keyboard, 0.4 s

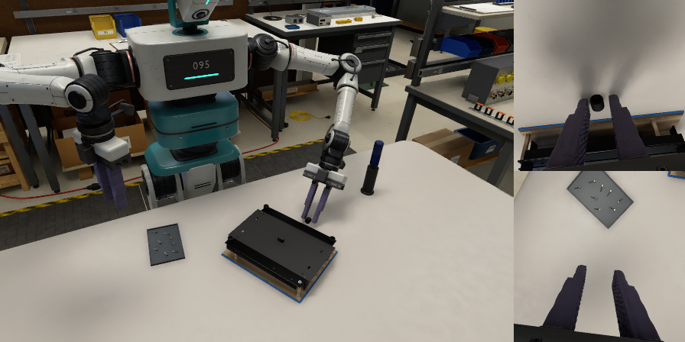R -317 522 635, 0 100 0, 80 0 -60, 34. L 188 761 852, -31 83 -46, 83 0 -56, 26. Base. Camera 782, 1 57 82, 100 -2 0

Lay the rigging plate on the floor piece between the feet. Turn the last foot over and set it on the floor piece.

L> d1 w3 k13 j9
